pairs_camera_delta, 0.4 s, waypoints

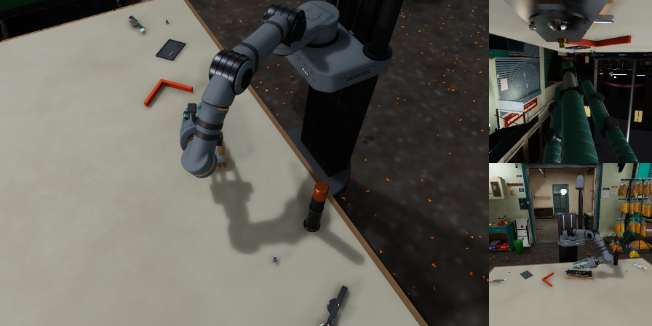R -156 -161 1256, -14 -53 84, -65 69 32, 35. Base. Camera 1025, -2 -59 -81

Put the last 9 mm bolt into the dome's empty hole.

position x=-22 y=-29 z=+20 rotation rx=-6.7 ry=-5.4 rz=+23.9 | base forward=+0 left=+0 turn_left=+0.0
